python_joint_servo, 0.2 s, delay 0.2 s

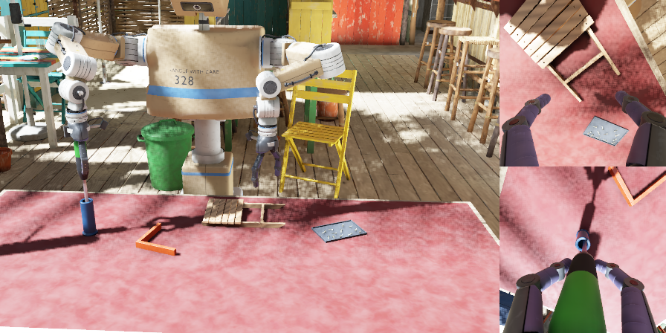R joints 110 29 -122 77 -72 21 106, 470 -319 222, 1 0 -100, 87 50 1, 28, tips 0 -22 145, 0 23 147. L joints 98 33 -111 114 -72 -1 134, 344 234 151, 0 0 -100, -81 59 0, 95, tips 0 56 146, 0 -56 147. Torso joints 542. Base. Camera 1936 256 828, -93 -5 -37, -5 100 0
right.servo_j([1.926, 0.513, -2.128, 1.338, -1.254, 0.369, 1.852])
right.gripper.move(0.028)
right.move_thumb(0.000, -0.022, 0.145)
right.move_index(0.000, 0.023, 0.147)
left.servo_j([1.719, 0.568, -1.941, 1.992, -1.258, -0.019, 2.336])
left.gripper.move(0.095)
left.move_thumb(0.000, 0.056, 0.146)
left.move_index(0.000, -0.056, 0.147)
torso.move(0.542)
base.move(0.000, 0.000, 0.000)

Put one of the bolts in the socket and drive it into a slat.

right.servo_j([2.067, 0.479, -2.177, 1.320, -1.317, 0.498, 1.824])
right.gripper.move(0.014)
right.move_thumb(0.000, 0.005, 0.133)
right.move_index(0.000, -0.017, 0.125)
left.servo_j([1.724, 0.568, -1.939, 1.995, -1.261, -0.015, 2.340])
left.move_thumb(0.000, 0.057, 0.146)
left.move_index(0.000, -0.055, 0.147)
torso.move(0.540)
